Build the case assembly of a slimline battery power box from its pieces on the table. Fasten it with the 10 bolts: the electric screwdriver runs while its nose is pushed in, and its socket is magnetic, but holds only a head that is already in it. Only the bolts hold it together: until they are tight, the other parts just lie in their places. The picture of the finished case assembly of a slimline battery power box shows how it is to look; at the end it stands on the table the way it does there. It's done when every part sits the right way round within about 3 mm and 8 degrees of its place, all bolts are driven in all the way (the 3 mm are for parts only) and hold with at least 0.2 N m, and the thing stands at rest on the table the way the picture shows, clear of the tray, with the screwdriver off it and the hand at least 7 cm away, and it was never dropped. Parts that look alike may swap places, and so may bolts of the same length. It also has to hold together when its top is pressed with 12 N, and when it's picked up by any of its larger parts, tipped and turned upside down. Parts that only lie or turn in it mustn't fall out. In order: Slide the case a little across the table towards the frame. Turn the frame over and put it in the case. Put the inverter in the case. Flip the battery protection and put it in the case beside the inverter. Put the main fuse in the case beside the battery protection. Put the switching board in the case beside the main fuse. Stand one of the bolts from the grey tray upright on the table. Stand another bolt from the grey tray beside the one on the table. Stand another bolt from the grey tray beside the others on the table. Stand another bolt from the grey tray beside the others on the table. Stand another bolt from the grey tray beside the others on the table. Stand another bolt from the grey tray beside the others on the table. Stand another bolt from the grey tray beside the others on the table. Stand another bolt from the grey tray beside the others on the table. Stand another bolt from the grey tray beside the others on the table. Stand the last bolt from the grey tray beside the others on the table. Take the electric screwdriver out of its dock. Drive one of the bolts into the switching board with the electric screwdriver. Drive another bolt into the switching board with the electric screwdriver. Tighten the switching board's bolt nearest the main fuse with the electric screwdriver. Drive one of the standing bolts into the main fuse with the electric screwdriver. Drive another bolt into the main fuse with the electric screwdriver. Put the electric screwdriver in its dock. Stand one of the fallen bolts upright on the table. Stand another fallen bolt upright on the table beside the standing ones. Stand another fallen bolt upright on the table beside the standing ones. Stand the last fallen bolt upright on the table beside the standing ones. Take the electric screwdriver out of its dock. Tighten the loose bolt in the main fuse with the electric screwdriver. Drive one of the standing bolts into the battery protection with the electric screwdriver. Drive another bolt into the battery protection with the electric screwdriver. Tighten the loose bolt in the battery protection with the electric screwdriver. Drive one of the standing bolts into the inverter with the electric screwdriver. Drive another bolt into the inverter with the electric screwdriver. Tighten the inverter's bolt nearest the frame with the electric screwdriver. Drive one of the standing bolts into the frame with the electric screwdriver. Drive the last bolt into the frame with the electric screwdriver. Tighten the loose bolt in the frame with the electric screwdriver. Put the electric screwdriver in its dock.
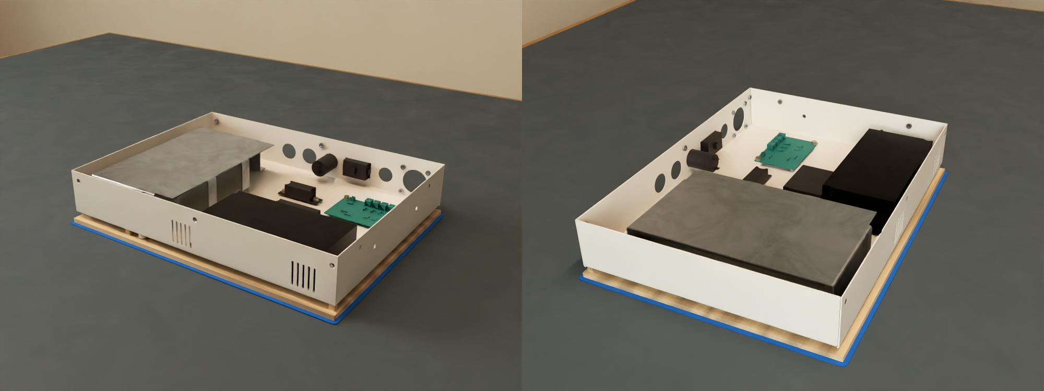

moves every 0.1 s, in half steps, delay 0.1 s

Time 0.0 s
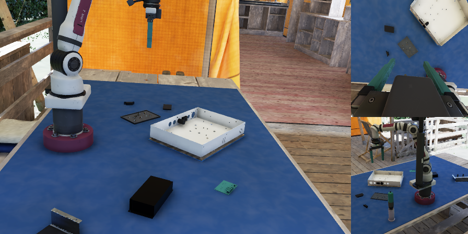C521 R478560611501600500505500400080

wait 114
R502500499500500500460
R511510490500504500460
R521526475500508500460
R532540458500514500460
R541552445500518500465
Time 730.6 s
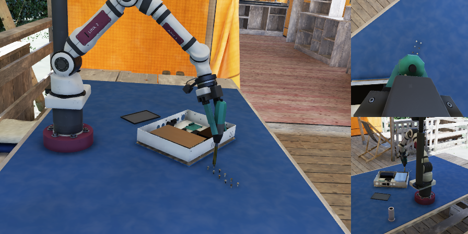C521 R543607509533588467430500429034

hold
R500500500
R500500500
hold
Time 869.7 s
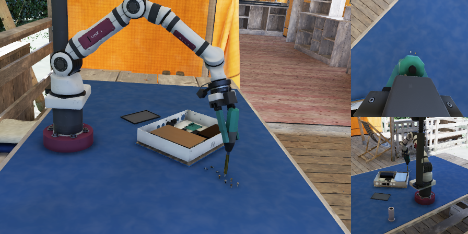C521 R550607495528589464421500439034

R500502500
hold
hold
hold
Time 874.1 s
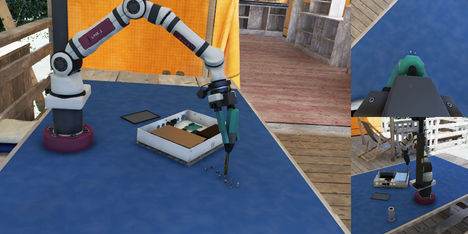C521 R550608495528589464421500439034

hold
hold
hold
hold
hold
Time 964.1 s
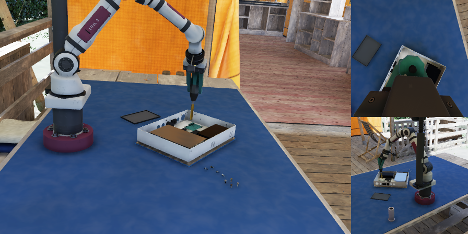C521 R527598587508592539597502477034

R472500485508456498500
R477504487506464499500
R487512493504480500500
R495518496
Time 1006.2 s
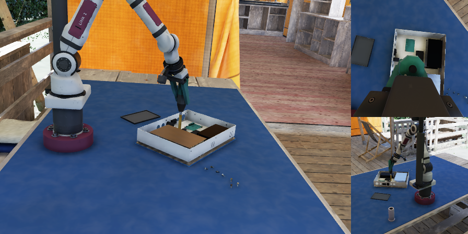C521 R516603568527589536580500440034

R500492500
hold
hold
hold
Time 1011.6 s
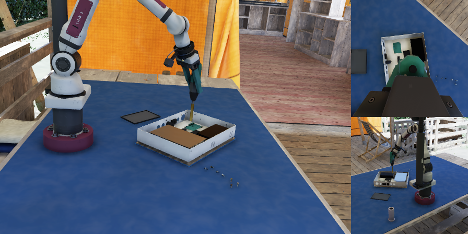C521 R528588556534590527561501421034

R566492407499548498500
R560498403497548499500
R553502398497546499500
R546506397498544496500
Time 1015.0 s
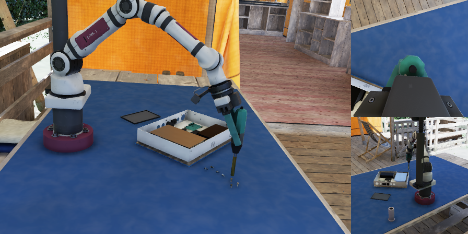C521 R555606489543589484465500406034

hold
hold
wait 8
R500500500
R497500499
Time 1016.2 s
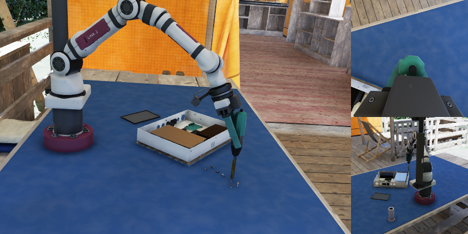C521 R555607489543589484465500406034

hold
hold
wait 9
R500500500
R500502500
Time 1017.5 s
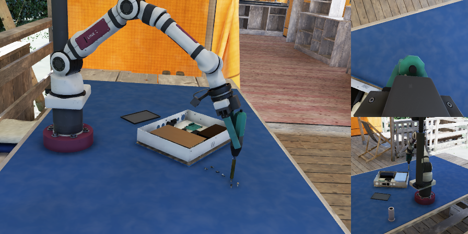C521 R555607489543589484465500406034

R499504498
hold
hold
hold
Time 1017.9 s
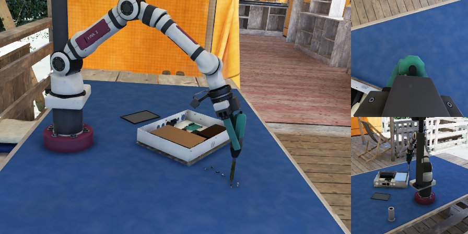C521 R555609488543589484465500406034

hold
hold
hold
hold
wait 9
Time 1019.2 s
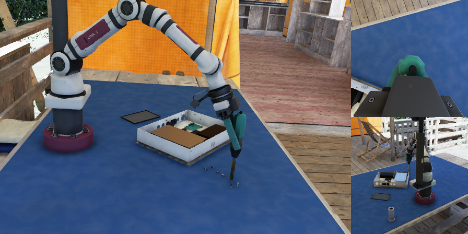C521 R555608488543589484465500406034

hold
hold
hold
hold
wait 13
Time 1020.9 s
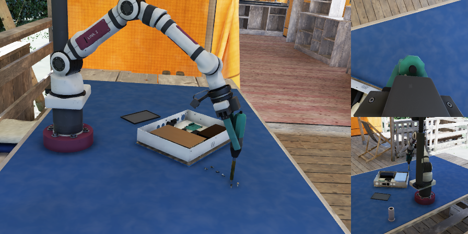C521 R555608488543589484465500406034

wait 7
R498496501
R498492501
R500488500
R500484500
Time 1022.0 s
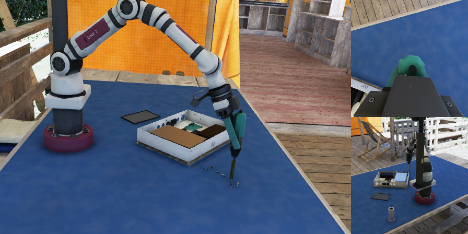C521 R555608489543589484465500406034

R499478503
R500464509501504502500
R502452521504508503500
R505446545507514505500
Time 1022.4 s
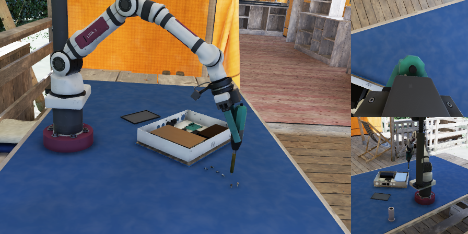C521 R555602490542589484463500407034

R504448568508522507500
R498454582509528509500
R494464591507530510500
R488472594507532510500
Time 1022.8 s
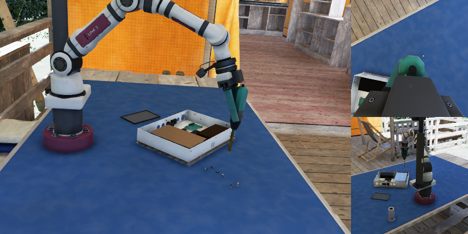C521 R554591505533593482447503415034

R482480595505534509500
R474484597504536507500
R469488595502536508500
R462492596499536507500
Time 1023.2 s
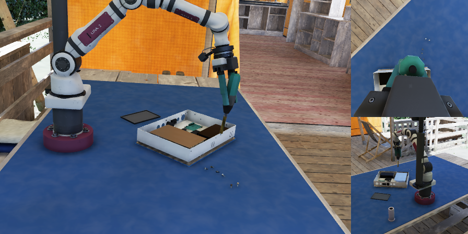C521 R550587526523595477427501432034

R456496597496536505500
R451500596495536503500
R447502593494534501500
R443506589491534500500
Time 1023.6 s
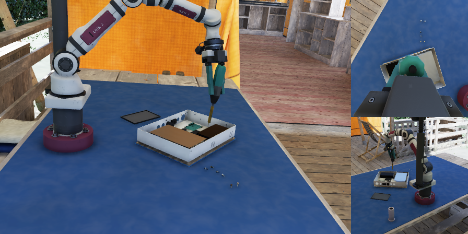C521 R539586549513594467410498457034

R439512586490534498500
R439524582488532495500
R440534574490530494500
R449546558491524496500
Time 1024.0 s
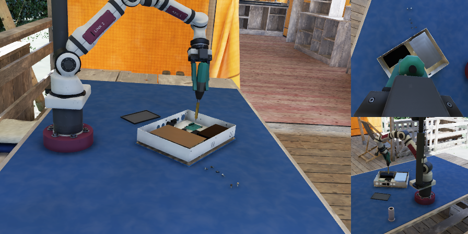C521 R528590565509590457403499478034

R463554542494516497500
R479546525496508497500
R492532511
R499516503
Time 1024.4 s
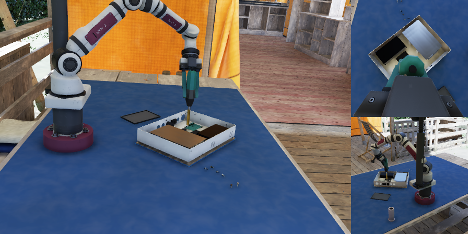C521 R521600573507588453401501488034

hold
hold
hold
hold
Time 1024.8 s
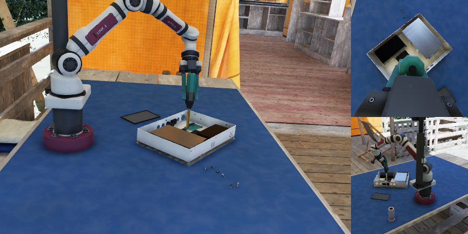C521 R521602573507588453401501487034

hold
hold
hold
hold
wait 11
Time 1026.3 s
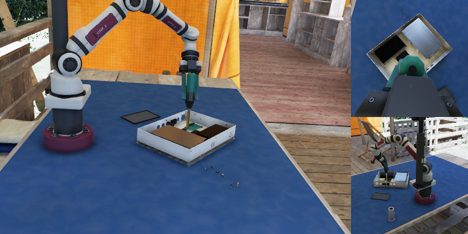C521 R521602573507588453401501487034

hold
hold
hold
hold
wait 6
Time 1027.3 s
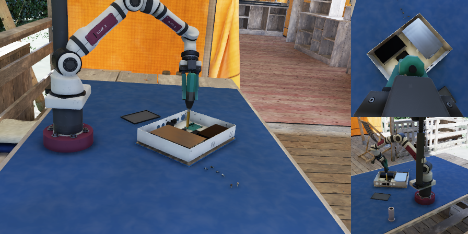C521 R521602573507588453401501487034

hold
hold
hold
hold
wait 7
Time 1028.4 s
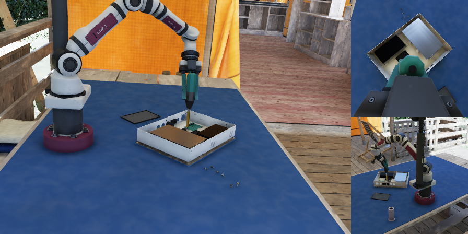C521 R521602573507588453401501487034

hold
hold
hold
hold
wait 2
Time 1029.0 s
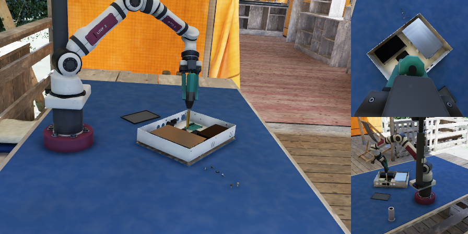C521 R521602573507588453401501487034

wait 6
R496502502
R488508502
R488508502
R496504502
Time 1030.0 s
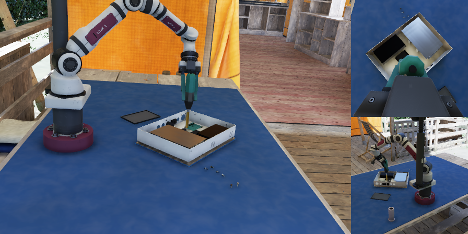C521 R520603573507588453401501487034

R501502502
hold
R498500501
R500502500
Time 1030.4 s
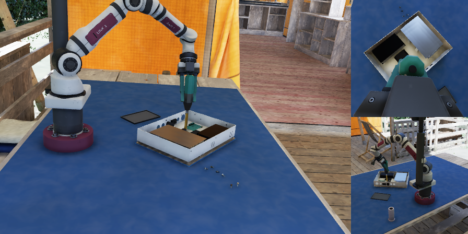C521 R520604573507588453401501487034

hold
hold
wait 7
R498498501
hold
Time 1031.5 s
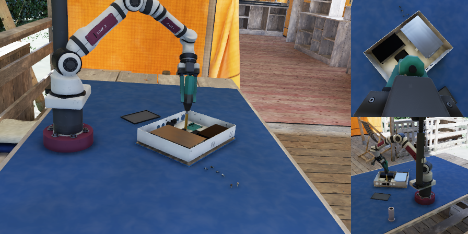C521 R520605573507588453401501487034

R499500503
hold
R498502501
hold
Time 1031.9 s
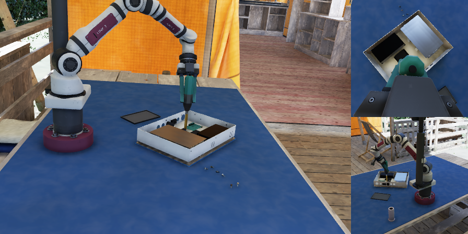C521 R519605573507588453401501487034

R500500500
hold
hold
hold
hold
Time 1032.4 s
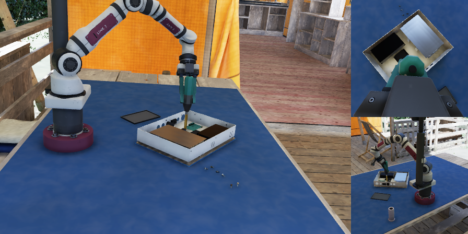C521 R519605573507588453401501487034

hold
hold
hold
hold
hold
R500500500
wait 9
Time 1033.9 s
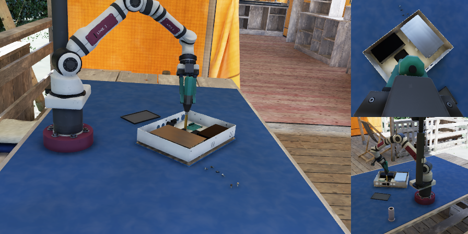C521 R519606573507588453401501487034

hold
R500502500
hold
R500504500
R500506500
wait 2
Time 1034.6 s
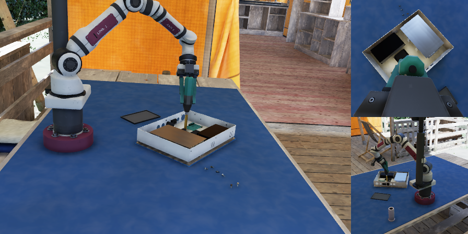C521 R519606573507588453401501487034

hold
R499504498
hold
hold
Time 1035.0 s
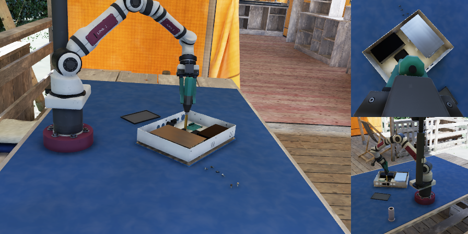C521 R519606573507588453401501487034

R500504500
hold
hold
hold
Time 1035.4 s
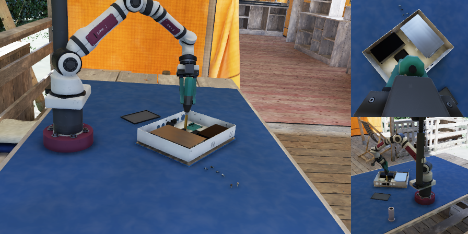C521 R519606573507588453401501487034

hold
R500502500
R500498500
R500496500
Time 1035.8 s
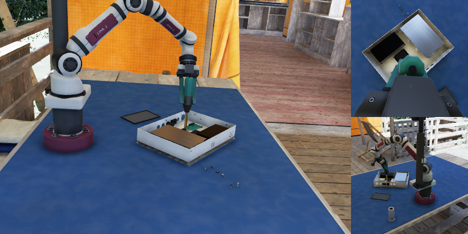C521 R519606573507588453401501487034

hold
hold
hold
hold
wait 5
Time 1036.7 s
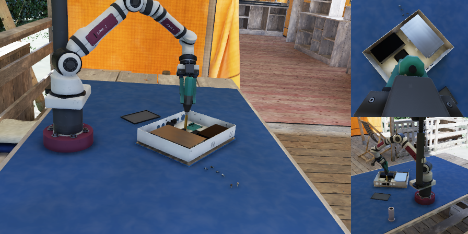C521 R519606573507588453401501487034

R500502500
R500504500
R499506498
hold
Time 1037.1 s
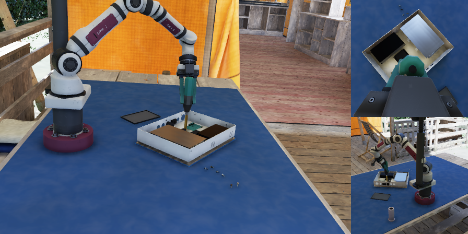C521 R519606573507588453401501487034

R502504499
hold
R500504500
hold
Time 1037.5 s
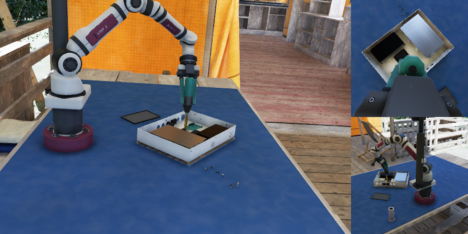C521 R519606573507588453401501487034

hold
hold
hold
hold
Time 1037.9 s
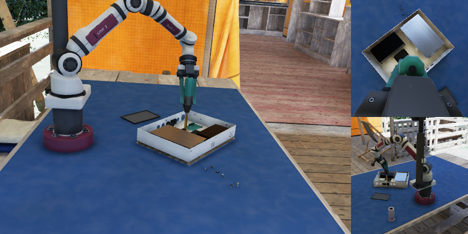C521 R519607573507588453401501487034

hold
R500504500
hold
hold
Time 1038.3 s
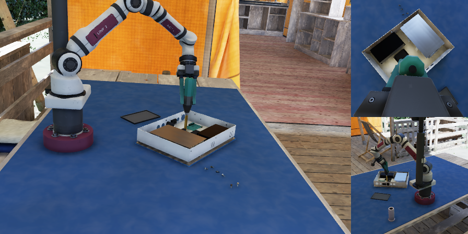C521 R519607573507588453401501487034

hold
hold
hold
hold
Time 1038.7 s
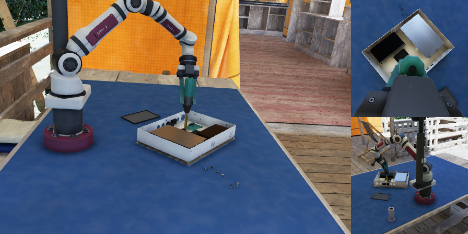C521 R519607573507588453401501487034

hold
hold
R500504500
hold
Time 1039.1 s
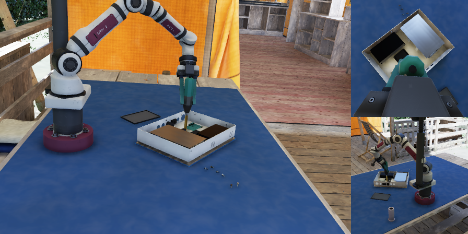C521 R519607573507588453401501487034

hold
R499504498
hold
hold
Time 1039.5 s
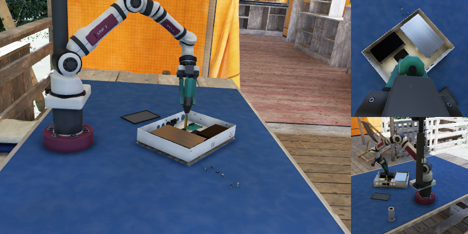C521 R519607573507588453401501487034

R498504501
hold
hold
R500502500
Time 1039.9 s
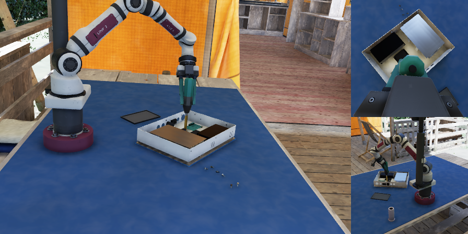C521 R519607573507588453401501487034

hold
hold
hold
hold
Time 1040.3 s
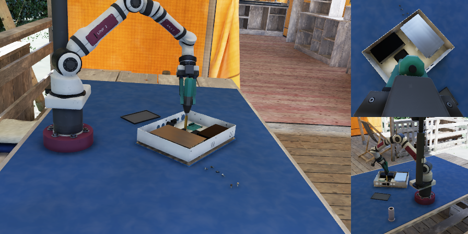C521 R519607573507588453401501487034

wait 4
R500500500
R498498501
R498496501
R498496501
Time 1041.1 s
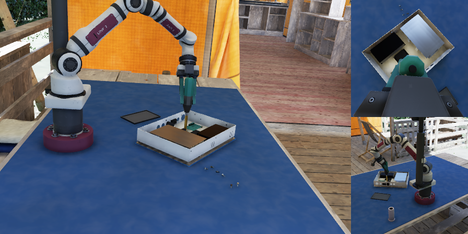C521 R519606573507588453401501487034

R500494500
R500490500
R499488503
R499488503
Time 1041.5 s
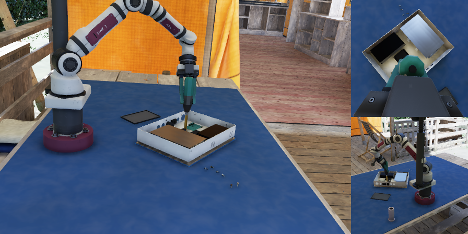C521 R519606573507588453401501487034

R500486500
R500484500
R500484500
R500486500
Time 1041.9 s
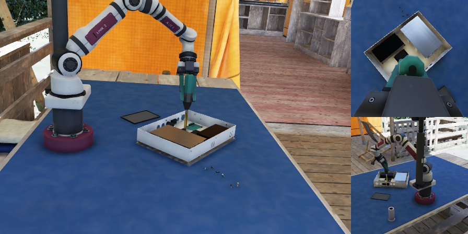C521 R519603573507588453401501487034

R502490499
hold
hold
hold
